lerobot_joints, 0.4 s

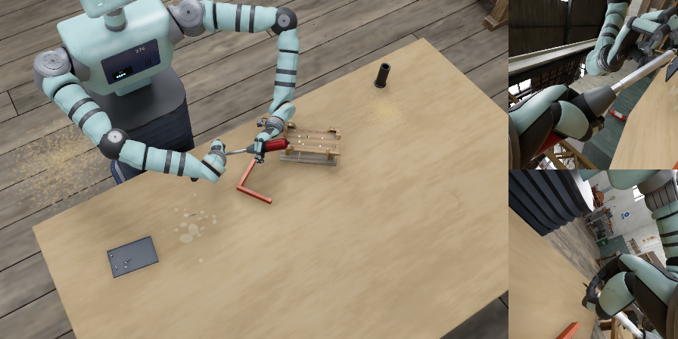R joints 88 10 -82 49 -63 89 34, 436 143 105, -9 39 -91, -89 38 25, 0, tips 15 34 90, 16 44 91, 5 38 53. L joints 76 77 -105 99 53 53 -17, 546 218 155, 62 -54 -57, -18 61 -77, 0, tips 13 -34 102, 18 -39 103, 5 -34 100. Torso joints 221. Base. Camera 1260 -231 1492, -44 27 -86, 51 86 0
{"right_j1.pos": 88.5, "right_j2.pos": 9.6, "right_j3.pos": -82.5, "right_j4.pos": 48.5, "right_j5.pos": -63.4, "right_j6.pos": 89.2, "right_j7.pos": 33.7, "right_grip.pos": 0, "right_thumb_x.pos": 15.2, "right_thumb_y.pos": 33.8, "right_thumb_z.pos": 90.2, "right_index_x.pos": 15.9, "right_index_y.pos": 44.3, "right_index_z.pos": 90.8, "right_middle_x.pos": 5.3, "right_middle_y.pos": 38.2, "right_middle_z.pos": 53.0, "left_j1.pos": 75.9, "left_j2.pos": 76.9, "left_j3.pos": -105.1, "left_j4.pos": 98.9, "left_j5.pos": 53.0, "left_j6.pos": 53.3, "left_j7.pos": -16.9, "left_grip.pos": 0, "left_thumb_x.pos": 12.9, "left_thumb_y.pos": -34.4, "left_thumb_z.pos": 101.8, "left_index_x.pos": 17.9, "left_index_y.pos": -39.2, "left_index_z.pos": 103.0, "left_middle_x.pos": 4.5, "left_middle_y.pos": -33.6, "left_middle_z.pos": 100.5, "t1.pos": 221.3, "forward.pos": 0.0, "left.pos": 0.0, "turn_left.pos": 0.0}

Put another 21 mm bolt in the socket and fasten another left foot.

{"right_j1.pos": 88.9, "right_j2.pos": 8.5, "right_j3.pos": -82.6, "right_j4.pos": 46.3, "right_j5.pos": -63.5, "right_j6.pos": 90.4, "right_j7.pos": 32.6, "right_grip.pos": 0, "right_thumb_x.pos": 14.9, "right_thumb_y.pos": 38.8, "right_thumb_z.pos": 87.2, "right_index_x.pos": 17.3, "right_index_y.pos": 38.8, "right_index_z.pos": 87.2, "right_middle_x.pos": 5.3, "right_middle_y.pos": 38.3, "right_middle_z.pos": 53.0, "left_j1.pos": 76.1, "left_j2.pos": 77.1, "left_j3.pos": -105.1, "left_j4.pos": 99.2, "left_j5.pos": 53.1, "left_j6.pos": 52.9, "left_j7.pos": -16.7, "left_grip.pos": 0, "left_thumb_x.pos": 6.9, "left_thumb_y.pos": -54.4, "left_thumb_z.pos": 92.0, "left_index_x.pos": 14.8, "left_index_y.pos": -20.2, "left_index_z.pos": 91.0, "left_middle_x.pos": 4.6, "left_middle_y.pos": -31.3, "left_middle_z.pos": 98.9, "t1.pos": 221.5, "forward.pos": 0.0, "left.pos": -0.1, "turn_left.pos": 0.0}
